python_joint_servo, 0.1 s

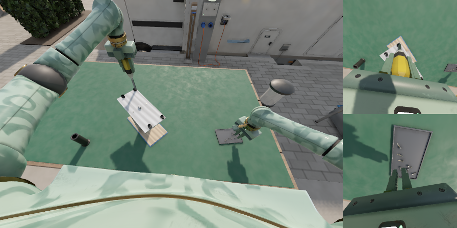R joints 42 55 -69 90 84 -81 -63, 406 -355 54, 0 0 -100, 86 51 0, 11. L joints 77 29 -55 68 117 -137 82, 576 259 332, 1 0 -100, 1 -100 0, 33. Torso joints 413. Base. Head 5 57. Camera 112 6 677, 54 5 -84, 9 -100 0
right.servo_j([0.740, 0.966, -1.200, 1.571, 1.470, -1.406, -1.094])
right.gripper.move(0.011)
left.servo_j([1.336, 0.512, -0.953, 1.186, 2.037, -2.395, 1.438])
left.gripper.move(0.033)
torso.move(0.413)
base.move(0.000, 0.000, 0.000)
head.move(0.094, 0.991)

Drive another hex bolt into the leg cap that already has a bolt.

right.servo_j([0.734, 0.954, -1.197, 1.535, 1.466, -1.389, -1.110])
right.gripper.move(0.013)
left.servo_j([1.328, 0.513, -0.951, 1.190, 2.029, -2.389, 1.435])
left.gripper.move(0.000)
